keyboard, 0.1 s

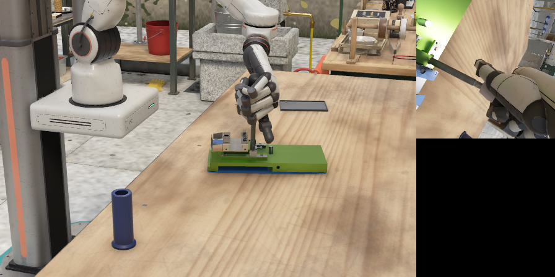R 44 501 1500, -70 50 -51, 69 31 -65, 0, tips 93 135 112, 31 55 99, 8 52 84, -17 51 80, -41 60 91. Base. Camera 1415, 0 34 94, 100 0 0

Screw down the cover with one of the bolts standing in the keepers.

-
